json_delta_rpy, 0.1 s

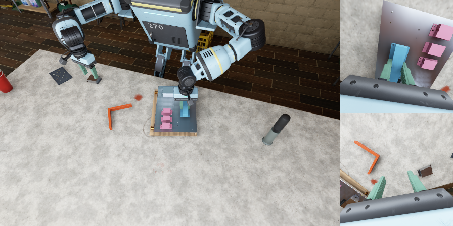R 550 -229 200, 0 0 -100, -15 -99 -1, 60. L 501 257 71, 0 0 -100, 30 -95 0, 24. Base. Camera 1096 419 857, -55 -23 -81, -34 94 -3

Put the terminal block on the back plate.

{"left": {"grip": 0.00}}
